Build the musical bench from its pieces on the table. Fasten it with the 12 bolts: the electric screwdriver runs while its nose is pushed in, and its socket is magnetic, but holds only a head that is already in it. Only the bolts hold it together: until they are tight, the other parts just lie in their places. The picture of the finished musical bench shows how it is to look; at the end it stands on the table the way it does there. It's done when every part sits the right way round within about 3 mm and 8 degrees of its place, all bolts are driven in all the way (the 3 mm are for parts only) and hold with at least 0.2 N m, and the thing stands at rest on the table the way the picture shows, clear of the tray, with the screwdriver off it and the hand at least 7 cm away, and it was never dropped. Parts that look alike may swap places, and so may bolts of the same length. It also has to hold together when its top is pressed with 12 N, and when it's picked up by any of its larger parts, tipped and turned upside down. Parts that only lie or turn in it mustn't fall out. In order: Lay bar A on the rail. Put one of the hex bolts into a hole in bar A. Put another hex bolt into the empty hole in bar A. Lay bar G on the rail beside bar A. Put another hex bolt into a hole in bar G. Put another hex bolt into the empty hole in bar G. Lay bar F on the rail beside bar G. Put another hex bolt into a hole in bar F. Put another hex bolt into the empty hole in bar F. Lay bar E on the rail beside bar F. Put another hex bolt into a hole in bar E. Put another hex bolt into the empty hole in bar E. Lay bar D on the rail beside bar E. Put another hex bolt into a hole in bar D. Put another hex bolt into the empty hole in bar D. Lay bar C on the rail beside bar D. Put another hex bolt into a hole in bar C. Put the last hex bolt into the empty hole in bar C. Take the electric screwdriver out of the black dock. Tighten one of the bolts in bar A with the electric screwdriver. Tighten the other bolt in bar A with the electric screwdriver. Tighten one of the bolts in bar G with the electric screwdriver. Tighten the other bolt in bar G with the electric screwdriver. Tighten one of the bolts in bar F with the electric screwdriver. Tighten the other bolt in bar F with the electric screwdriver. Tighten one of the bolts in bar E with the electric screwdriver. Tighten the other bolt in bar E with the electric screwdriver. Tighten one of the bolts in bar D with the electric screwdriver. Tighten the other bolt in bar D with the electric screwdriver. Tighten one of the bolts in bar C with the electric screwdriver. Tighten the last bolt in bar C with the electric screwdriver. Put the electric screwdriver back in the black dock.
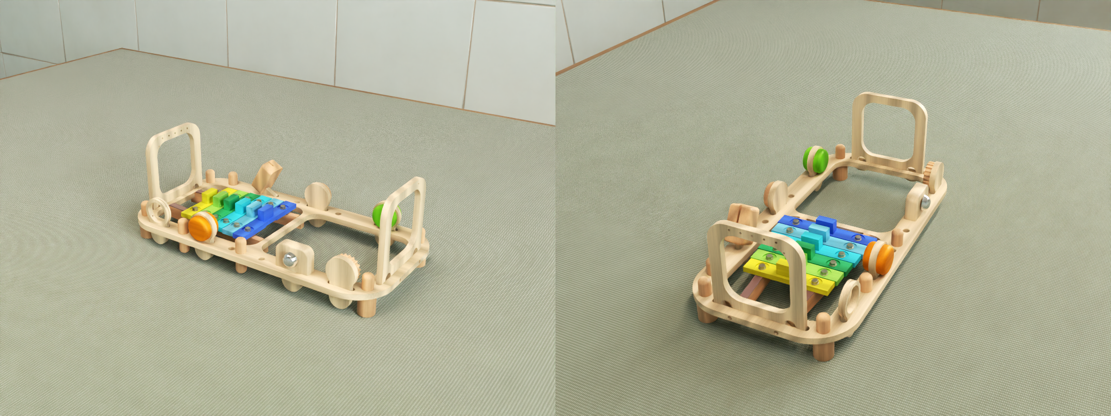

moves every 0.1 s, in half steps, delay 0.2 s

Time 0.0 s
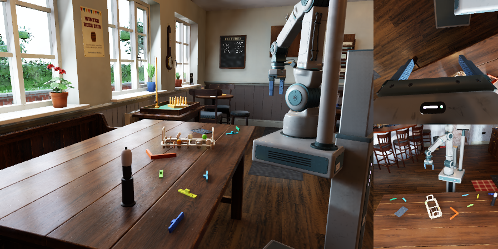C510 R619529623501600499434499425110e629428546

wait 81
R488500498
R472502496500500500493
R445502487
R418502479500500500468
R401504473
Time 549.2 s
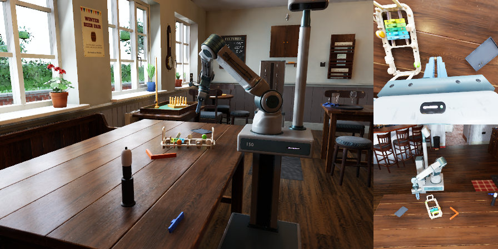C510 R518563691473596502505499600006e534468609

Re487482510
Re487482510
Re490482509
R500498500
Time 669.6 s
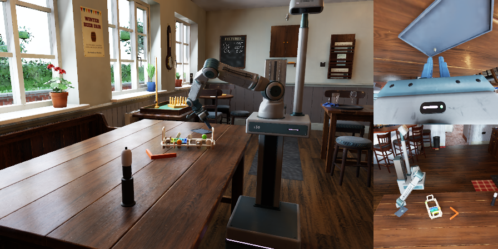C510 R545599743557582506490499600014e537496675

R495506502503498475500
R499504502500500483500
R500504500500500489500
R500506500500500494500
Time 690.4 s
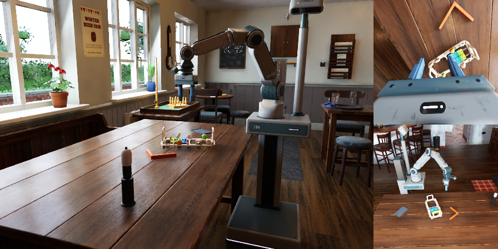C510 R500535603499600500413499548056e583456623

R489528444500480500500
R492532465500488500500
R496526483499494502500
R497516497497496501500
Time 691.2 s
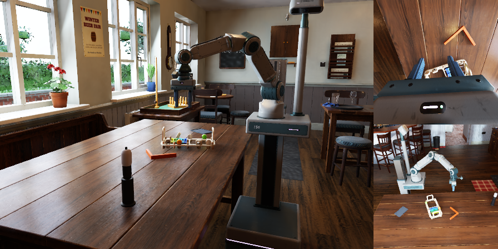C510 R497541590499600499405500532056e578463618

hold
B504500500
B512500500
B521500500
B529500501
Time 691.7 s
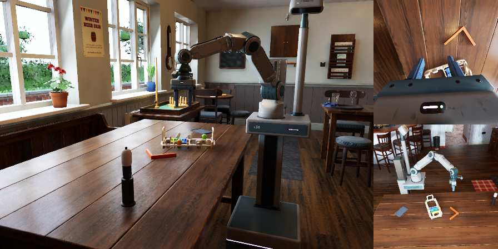C510 R497541589499600498405500532056e578463618

R501502496 B537500502
B545500502
R501502496 B551500502
B557500501
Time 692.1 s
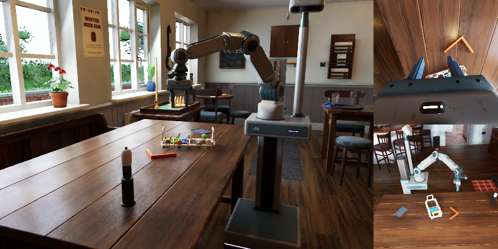C510 R492541576499600498405500532056e574463607

B562500501
B566500501
B569500501
B571500501
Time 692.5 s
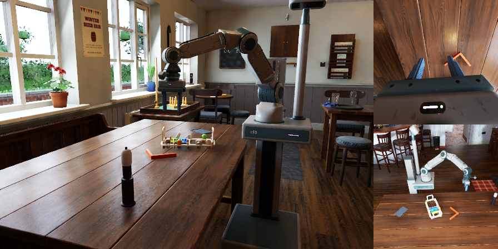C510 R484541552499600499405499532056e566463585

B572500501
B571500501
R499500502 B570500501
B568500500
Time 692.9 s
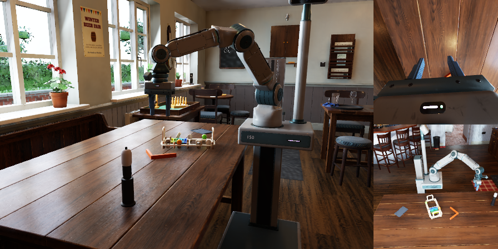C510 R472541520499600499405500532056e554463549

B565500500
R499498502 B561500500
R499498502 B556500501
R500498500 B549500501
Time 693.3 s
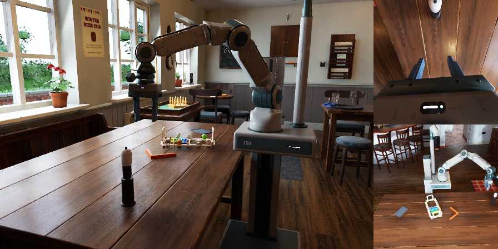C510 R462541494499600499405500532056e544463523

B542500501
R501498503 B535500500
B527500500
B518500500
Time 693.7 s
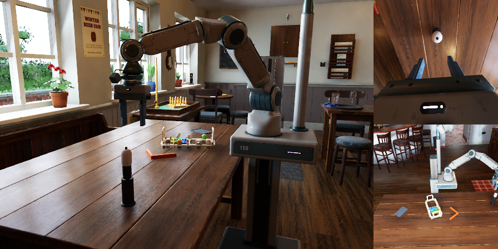C510 R457541477499600499405500532056e539463509

B510500500
hold
hold
R499500502
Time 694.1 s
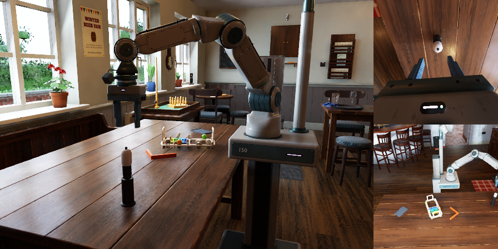C510 R454541471499600499405500531056e536463500

R499500502
hold
hold
hold
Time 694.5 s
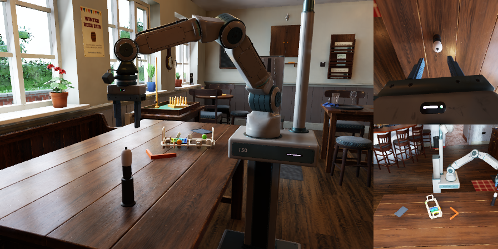C510 R454541471499600499405500531056e536463500

hold
R501500498
hold
R500500500
R499500502
R499506504
R500512504
R502526507
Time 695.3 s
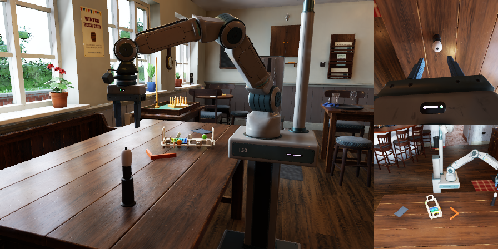C510 R454541472499600499405500532056e536463500

R501536509
R499536508
R500530506
R501522503
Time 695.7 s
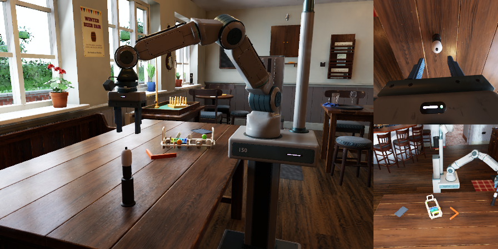C510 R454547473499600499405500532056e535464500

R502514501
R500506500
hold
hold
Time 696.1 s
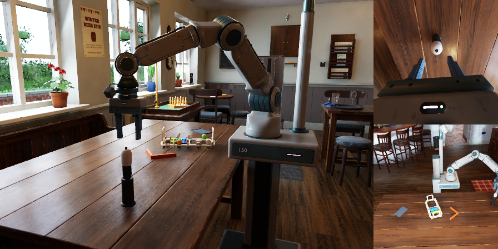C510 R454552473499600499405500532056e535465499

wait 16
R498504499
R497512497
R495526492
R492544488
R491558490
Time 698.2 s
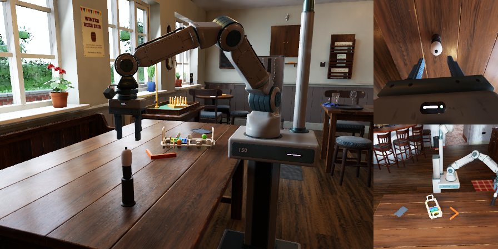C510 R454553473499600499405499532056e533467499

R492564493
R495560496
R498550495500500500500
R500536496
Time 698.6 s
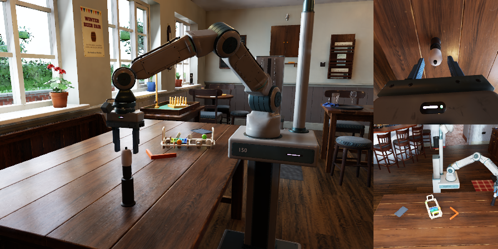C510 R452564471499600499405500532056e531472496

R501522496
R503514499
R502510501
R500508500
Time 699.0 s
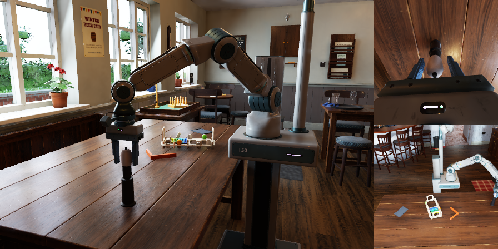C510 R452573470499600499405500532056e528476494

R500508500
R500506500
R499504502
hold
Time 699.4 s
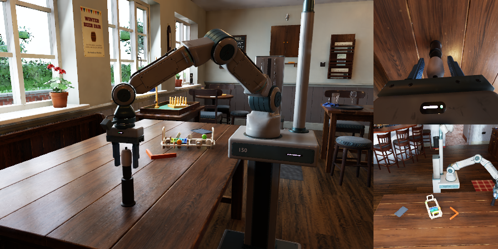C510 R452574470499600499405500532056e528477494

R499500502500500500460
R502500501500500500460
R502500501500500500460
R500500500
hold
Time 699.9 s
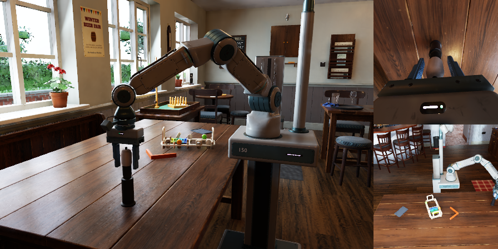C510 R452575471499600499405500532056e528477494

R500500500502500501466
hold
hold
hold
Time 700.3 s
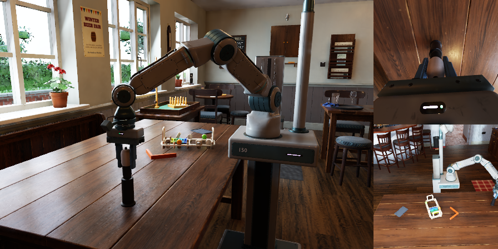C510 R452575471499600499405500532034e528477494

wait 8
R497498501
R499486502
R499466502
R500436500
R503412497
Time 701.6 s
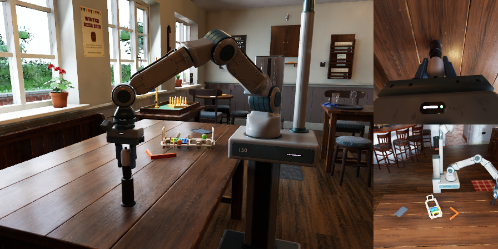C510 R452574471500600499405500532034e528477494

R504398501
R504396512500496500500
R505420547498490499500
R508450589500486500500
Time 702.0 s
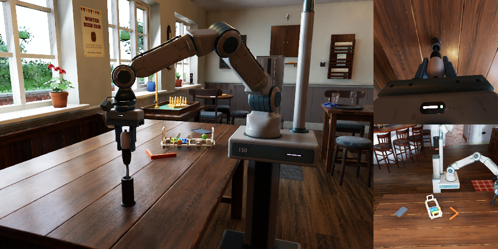C510 R452558471499600500405499532034e532470497

R509472611500482500500
R511482609501478498500
R513488606501476498500
R514490604500474500500
